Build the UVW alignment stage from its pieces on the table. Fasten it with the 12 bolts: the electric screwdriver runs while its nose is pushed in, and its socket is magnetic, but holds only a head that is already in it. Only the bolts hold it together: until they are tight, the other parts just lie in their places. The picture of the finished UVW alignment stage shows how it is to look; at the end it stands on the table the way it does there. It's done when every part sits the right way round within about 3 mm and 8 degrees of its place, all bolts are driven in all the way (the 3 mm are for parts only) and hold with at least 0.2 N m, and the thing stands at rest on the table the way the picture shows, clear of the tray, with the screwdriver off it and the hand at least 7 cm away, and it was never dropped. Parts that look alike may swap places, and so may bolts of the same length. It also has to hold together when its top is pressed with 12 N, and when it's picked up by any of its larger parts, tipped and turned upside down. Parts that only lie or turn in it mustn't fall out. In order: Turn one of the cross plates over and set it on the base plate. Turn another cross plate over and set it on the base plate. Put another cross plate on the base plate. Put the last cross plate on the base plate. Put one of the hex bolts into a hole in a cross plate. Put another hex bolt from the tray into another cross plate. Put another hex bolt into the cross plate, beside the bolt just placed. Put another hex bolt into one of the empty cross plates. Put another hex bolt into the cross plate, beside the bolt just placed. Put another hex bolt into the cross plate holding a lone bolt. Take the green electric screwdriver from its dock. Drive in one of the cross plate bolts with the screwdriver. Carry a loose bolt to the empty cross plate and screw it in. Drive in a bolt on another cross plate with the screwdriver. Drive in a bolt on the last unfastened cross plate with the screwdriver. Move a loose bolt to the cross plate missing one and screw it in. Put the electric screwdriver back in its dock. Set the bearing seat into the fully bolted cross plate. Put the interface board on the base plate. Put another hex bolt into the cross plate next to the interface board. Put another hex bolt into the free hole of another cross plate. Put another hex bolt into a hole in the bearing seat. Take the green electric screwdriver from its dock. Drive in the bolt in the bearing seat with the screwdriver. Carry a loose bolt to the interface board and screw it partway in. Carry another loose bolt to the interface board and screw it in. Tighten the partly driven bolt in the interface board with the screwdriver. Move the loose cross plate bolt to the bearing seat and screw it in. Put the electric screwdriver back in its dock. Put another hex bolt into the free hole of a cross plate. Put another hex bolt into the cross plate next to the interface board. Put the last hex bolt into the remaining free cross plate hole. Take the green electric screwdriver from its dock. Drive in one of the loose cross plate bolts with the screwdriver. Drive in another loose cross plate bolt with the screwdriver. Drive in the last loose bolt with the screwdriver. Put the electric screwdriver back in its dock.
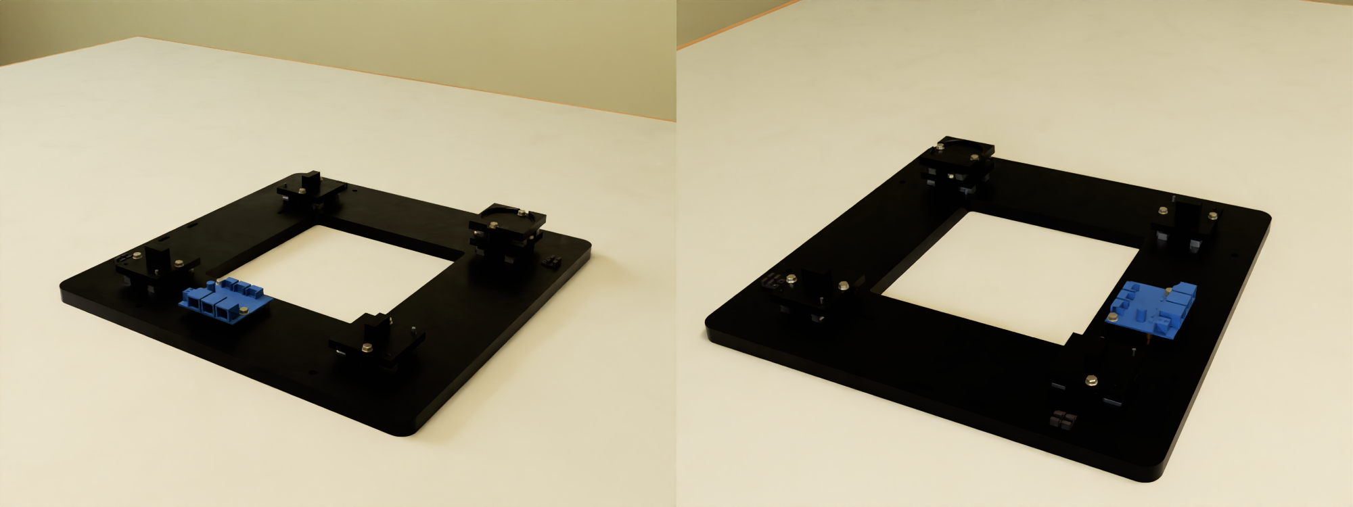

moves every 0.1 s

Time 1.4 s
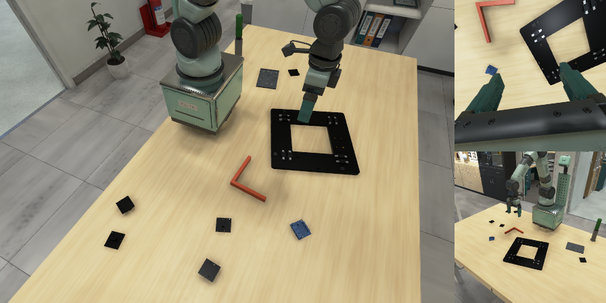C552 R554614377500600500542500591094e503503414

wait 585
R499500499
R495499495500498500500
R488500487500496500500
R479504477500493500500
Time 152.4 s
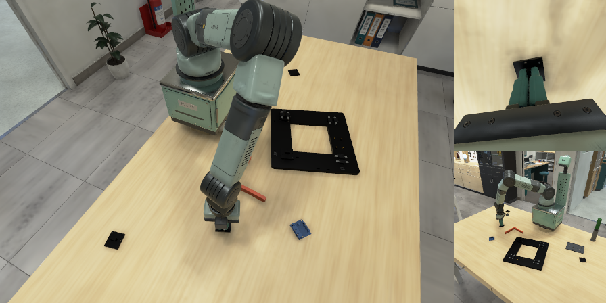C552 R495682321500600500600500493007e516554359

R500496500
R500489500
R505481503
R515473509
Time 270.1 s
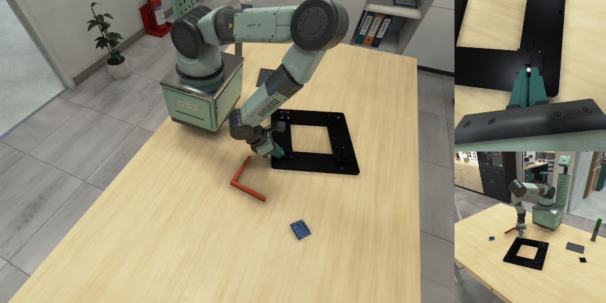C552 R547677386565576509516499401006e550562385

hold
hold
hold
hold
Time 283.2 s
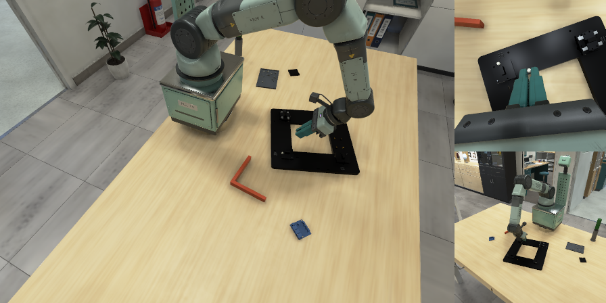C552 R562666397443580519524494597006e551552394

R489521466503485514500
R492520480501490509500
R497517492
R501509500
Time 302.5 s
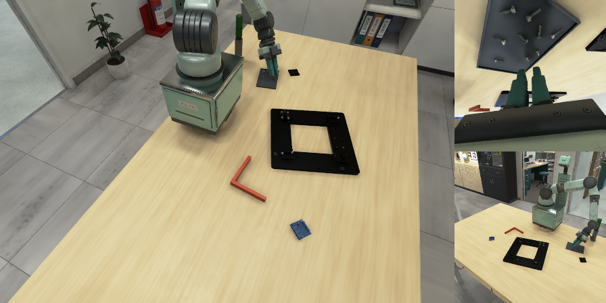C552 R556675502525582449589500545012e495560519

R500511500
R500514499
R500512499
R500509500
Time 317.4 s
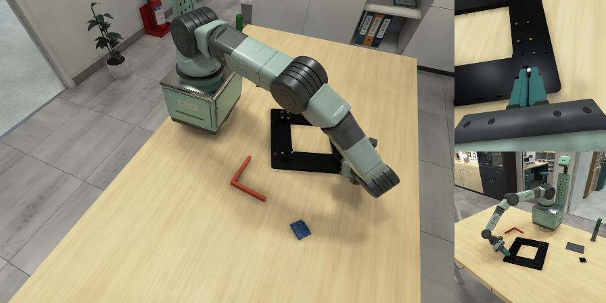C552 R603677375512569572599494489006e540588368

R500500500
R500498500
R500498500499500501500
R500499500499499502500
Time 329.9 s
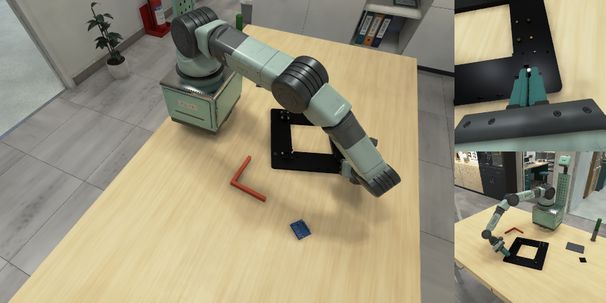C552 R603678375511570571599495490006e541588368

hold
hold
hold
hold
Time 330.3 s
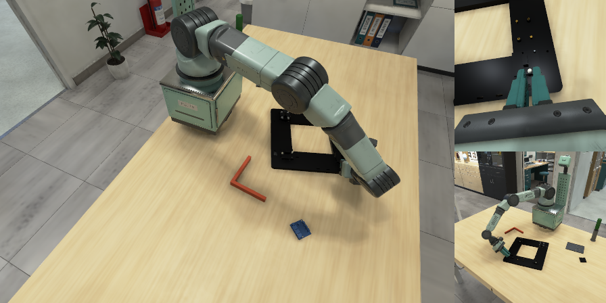C552 R603678375511570571599495490012e541588368

Re506497507
Re511495512
Re513496514
Re512498514
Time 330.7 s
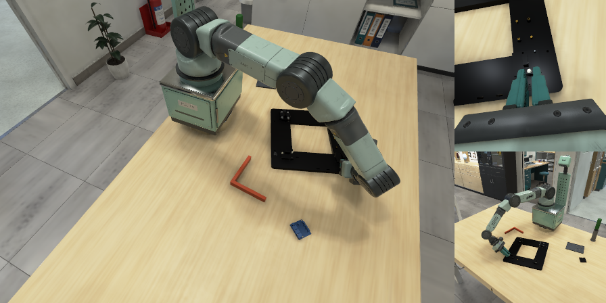C552 R603678375511570571599495490012e545587372

Re512499514
Re512500515
Re512501515
Re510502514
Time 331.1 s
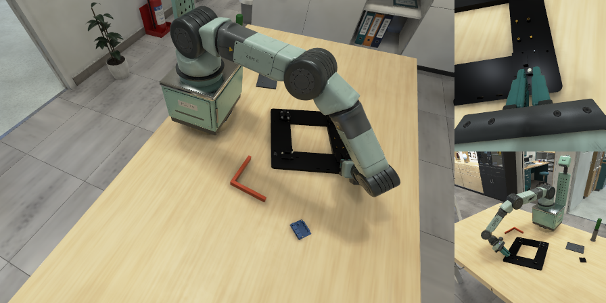C552 R603678375511570571599495490012e550587378

R500496499
R500489497
R495481505497497500500
R488475520492493501500
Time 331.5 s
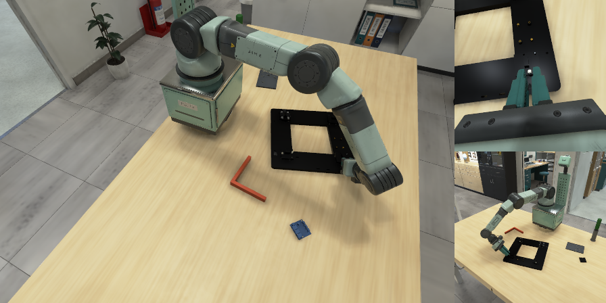C552 R602674375510571570600495491012e552583381

R483476534488490501500
R480481541487487500500
R478487545486486500500
R477491546485486500500
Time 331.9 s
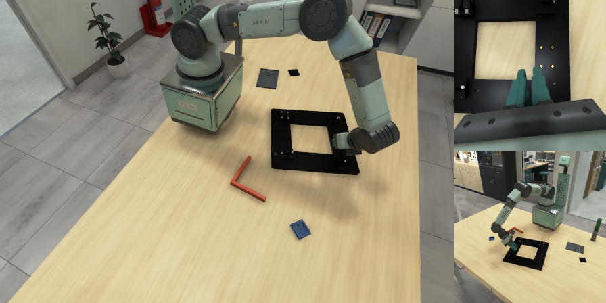C552 R595665392499583556599495509012e555558398

R476493546485485499500
R477495545485485498500
R478496545486485496500
R478497546486485496500
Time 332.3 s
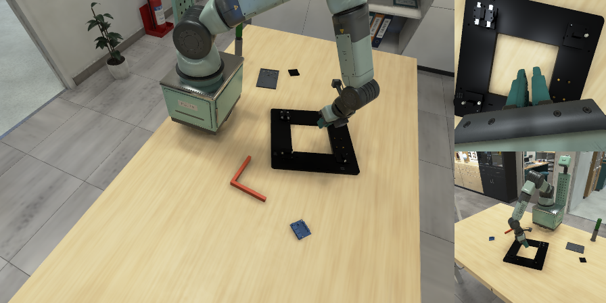C552 R585663411492593536595496531012e554541418

R478497546486486495500e487474551
R478497545487486494500
R477497544487486494500
R477498543487486493500
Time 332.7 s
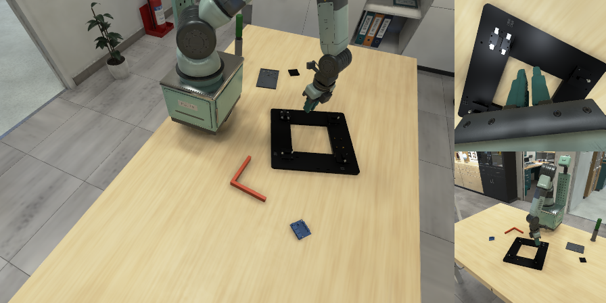C552 R576662430495599515586497551012e547531439

R477500544488486492500
R478501541489487492500
R479502541489487492500
R481502539490487492500
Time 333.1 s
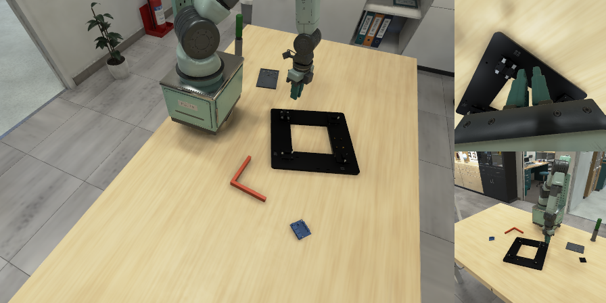C552 R567662449505600497574498567012e539526457

R481503538491487491500
R481504537492488491500
R481504537492489491500
R482505539492488490500
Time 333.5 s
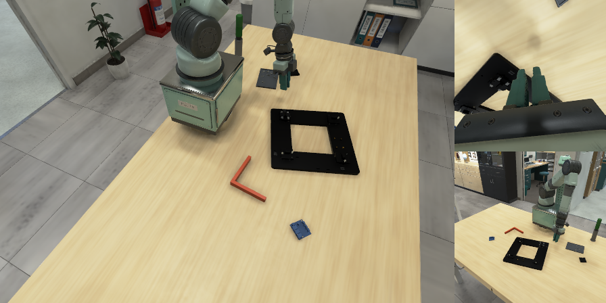C552 R559664465520597487560499580012e529527478

R481506540493487489500
R480506542493487489500
R479508543493486488500
R479511545494486487500
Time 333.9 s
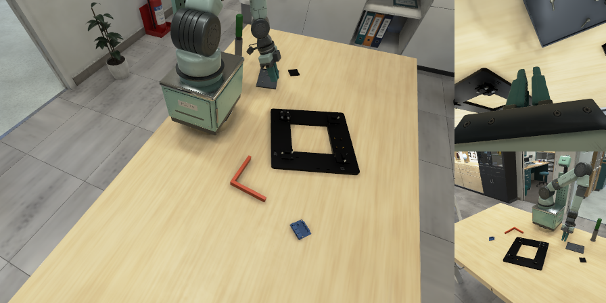C552 R552666483538591482543500590012e509534500

R480514542495487488500e448528538
R483516535496489490500e466526526
R487517523498492493500
R492515513499495496500
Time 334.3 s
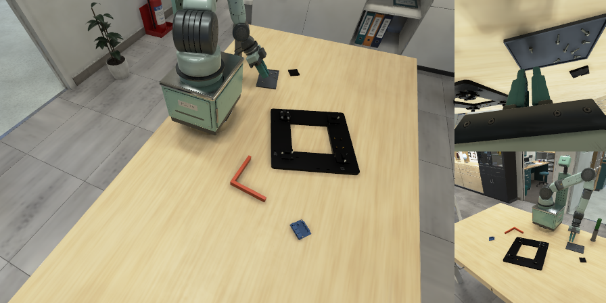C552 R545673497554583484528500596012e493546513

R498509505
R499504502
R500501500
hold
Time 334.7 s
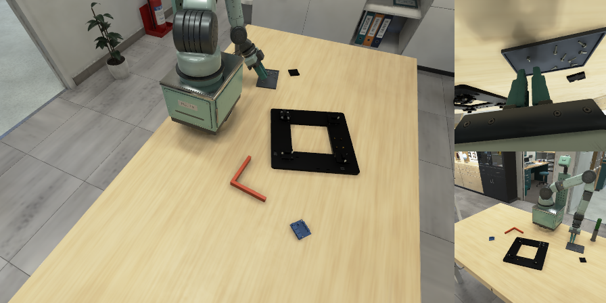C552 R544675499555582485527500596012e492548514

hold
hold
hold
hold
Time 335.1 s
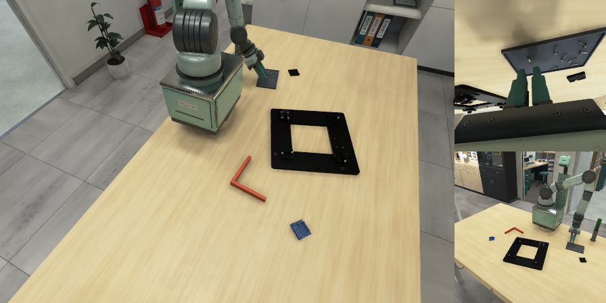C552 R544675499555582485527500596012e493548514

hold
hold
hold
hold
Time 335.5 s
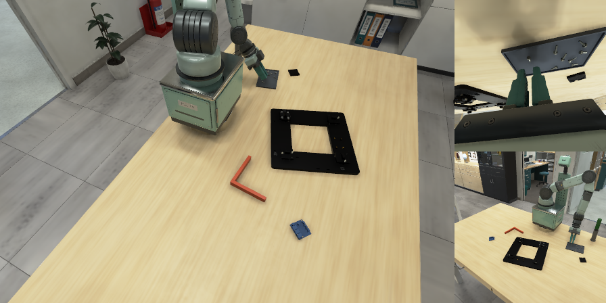C552 R544675499555582485527500596012e493548514

hold
hold
hold
hold
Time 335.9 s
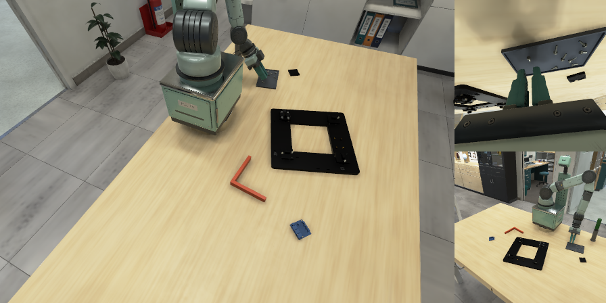C552 R544675499555582485527500596012e493548514

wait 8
R500501500
R500507501
R500512502
R501513501
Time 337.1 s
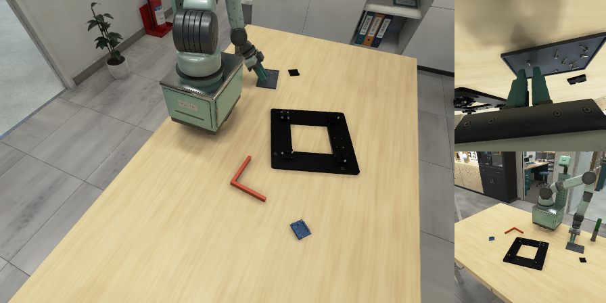C552 R544678499555582484527500596012e494551515

R501510501
R500507501
R500504501
hold
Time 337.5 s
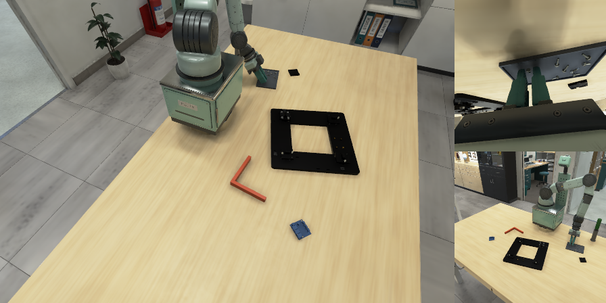C552 R544681499555582484527500596012e495554517

R500501500500500500494
hold
hold
hold
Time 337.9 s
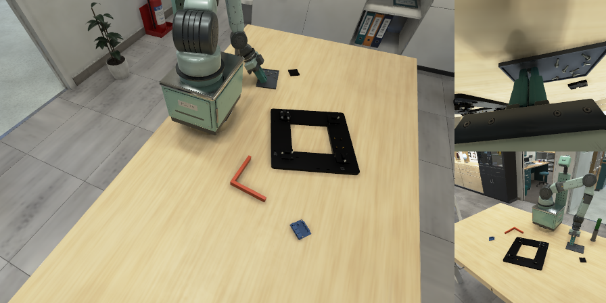C552 R544681499555582485527500596006e495554517

hold
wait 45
R500496499
R500488499
R503480495501497502500
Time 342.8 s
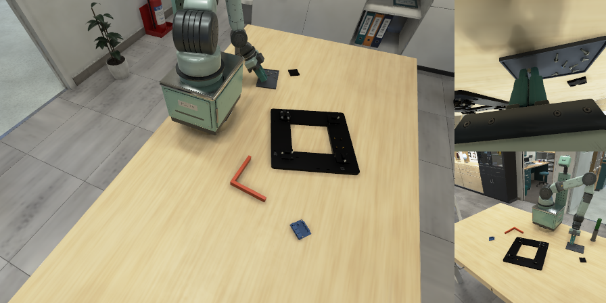C552 R544678499555582485526500597006e494552516

R508476487502494505500
R513479479502491507500
R514484474502489509500
R515487471502487510500
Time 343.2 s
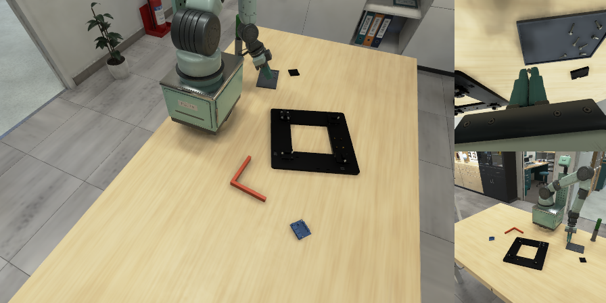C552 R549670490547588495512499599006e510539503

R516488469502486511500
R518490465501485512500
R519492463500483514500
R520493461499482515500
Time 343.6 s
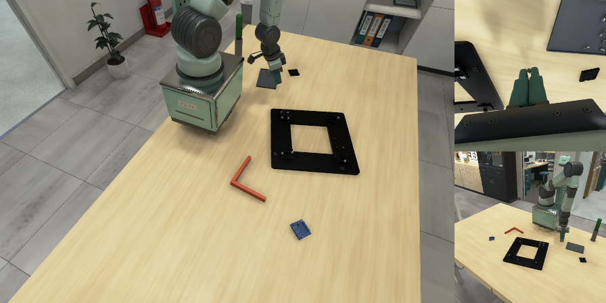C552 R556666475529595505489498599006e531529478

R522493459499481515500
R524494456498480516500
R526495454496479516500
R527496452494478516500
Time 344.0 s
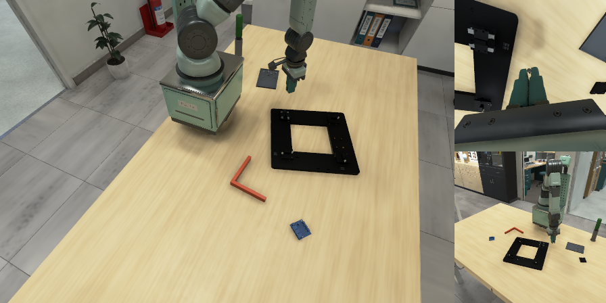C552 R566663456505600506461496592006e542526445

R525497452494479516500
R525497451492479516500
R525498451491478515500
R526499452489477514500
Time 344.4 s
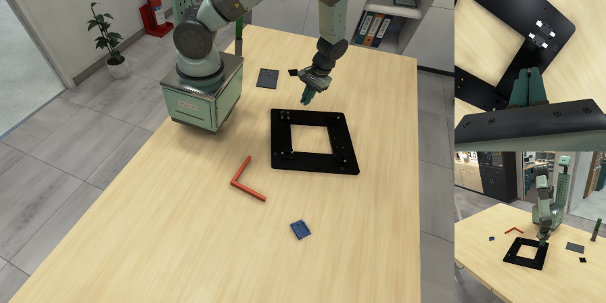C552 R577662435482598493434494575006e549533426

R525501452488478513500
R526503453487478513500
R526505453486477512500
R526505453485476510500
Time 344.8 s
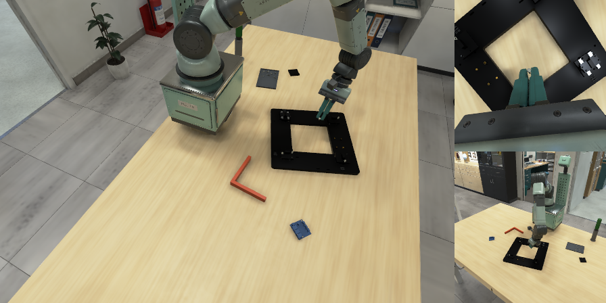C552 R588663414471590467414491551006e556544424

R525506454485477508500
R525508455484477507500
R525512456483477506500
R522516460484479504500
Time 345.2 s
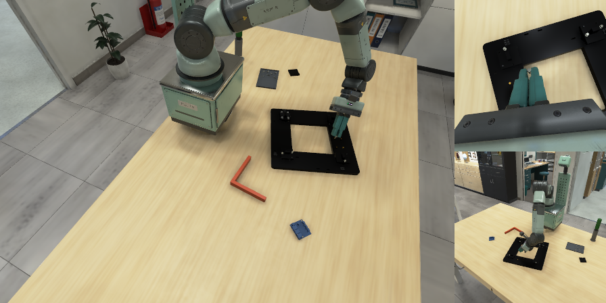C552 R598667395477576440403489523006e562555427

R518519468487483503500
R512519480492488501500
R505517492
R501511500
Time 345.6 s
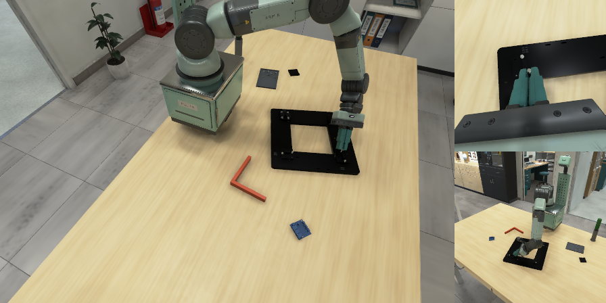C552 R602674387484570430401488511006e565565430

hold
hold
hold
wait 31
R501501500499500499500
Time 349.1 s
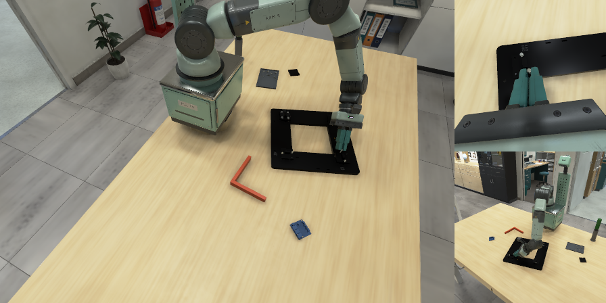C552 R602675388485570430401489510006e565566431

R501502500499500498500
R501503500
R501502500
R501502500
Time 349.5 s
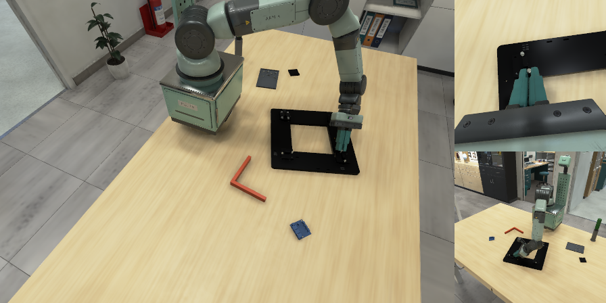C552 R602676388486569429401491511006e566567431

R501503500
R501503500
R500502500
R500501500
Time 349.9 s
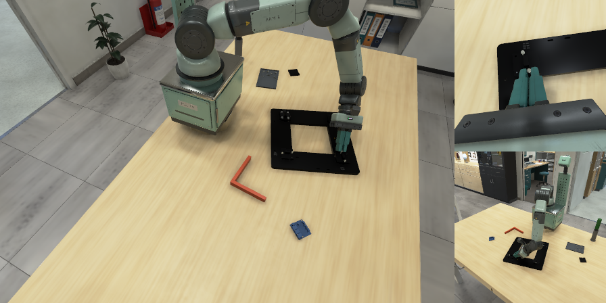C552 R602677388486570430401491511006e566568431

hold
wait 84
R500501500
R500503500
R500503500500500500506
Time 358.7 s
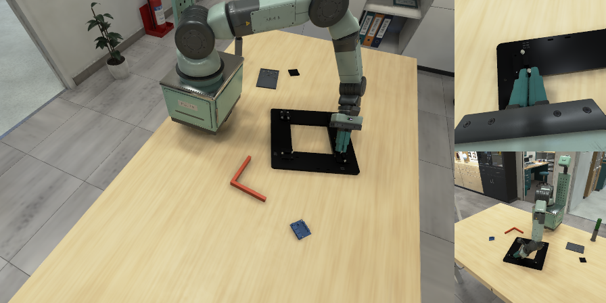C552 R602677388486570430401491511006e566568431

R500502500
hold
hold
R501496501
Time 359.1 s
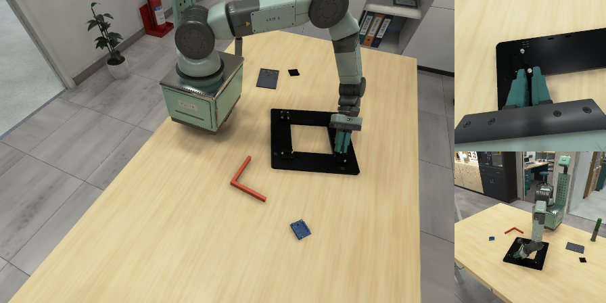C552 R602678388486570430401491511012e566569431

R501489503
R499482511502498500500
R494476523507494499500
R491477535511491499500
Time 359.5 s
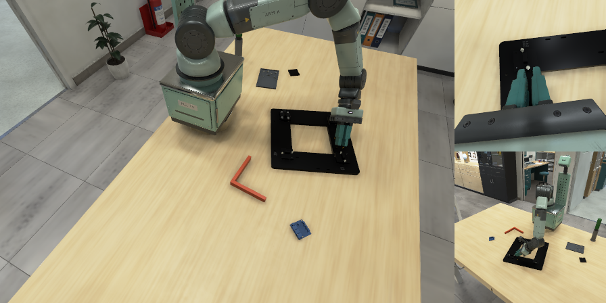C552 R602671393489573432401491506012e564560433

R489483543513489500500
R486488549515488500500
R483491550516487501500
R482493549517487502500
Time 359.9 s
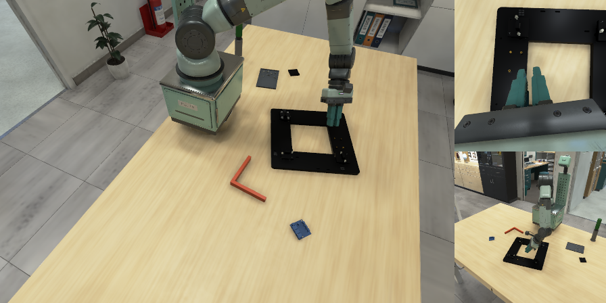C552 R596665412500585448401492487012e557544435

R481494548517487503500
R481495548516488504500
R481496549515488504500
R480497548515487505500
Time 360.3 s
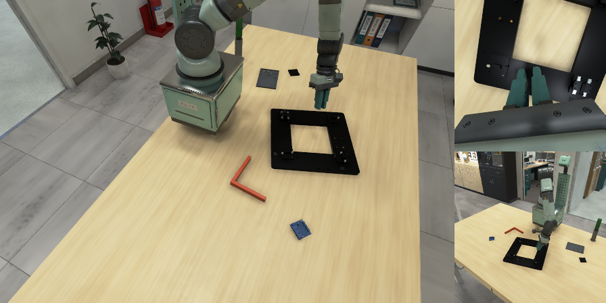C552 R589663433504595469406494467012e551535433

R479497547516487506500
R478498547516487507500
R477499547515487508500
R476501546514487508500
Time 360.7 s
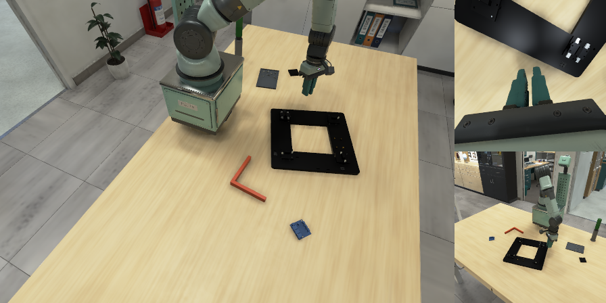C552 R580662454499600491415495448012e550534428

R474502545514486509500
R473503544514486510500
R473504544514486511500
R473504545513486512500
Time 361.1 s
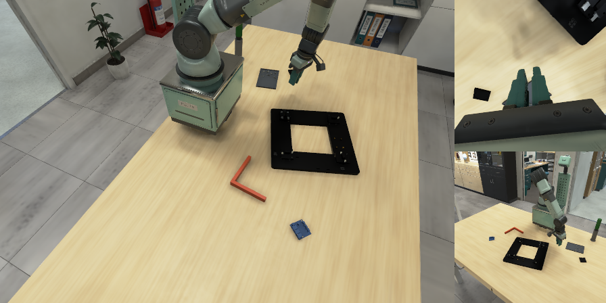C552 R569663473486598510428497430012e554541422

R472505545512486512500
R470506544511486513500
R469507543511486513500
R469509541510486513500
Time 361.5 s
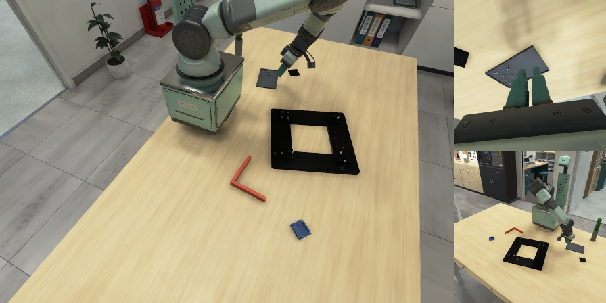C552 R557665492465591521445498417012e561556422

R469511542509486514500
R471513538508487514500
R475517532507488512500
R482518522505492509500
